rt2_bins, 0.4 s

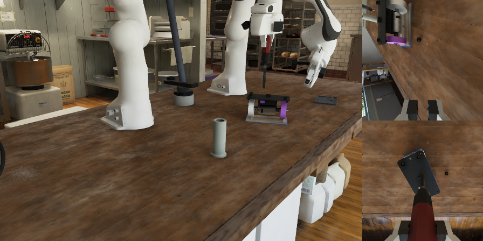R 399 20 300, 0 1 -100, 0 100 1, 27. L 466 324 125, 0 -80 -60, -31 57 -76, 11. Camera 974 -1153 396, -62 72 -30, 76 65 0

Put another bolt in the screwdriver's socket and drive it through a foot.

0 127 128 122 128 128 127 255 137 153 126 176 68 55 221
